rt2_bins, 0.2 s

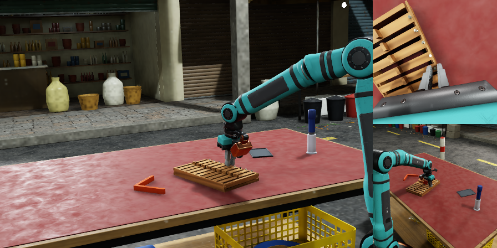R 686 140 46, 20 -2 -98, -9 -100 0, 13. Base. Camera -666 1140 532, 85 -50 -19, -52 -85 -5

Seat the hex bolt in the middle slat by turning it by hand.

0 128 128 129 128 129 128 238 128 128 128
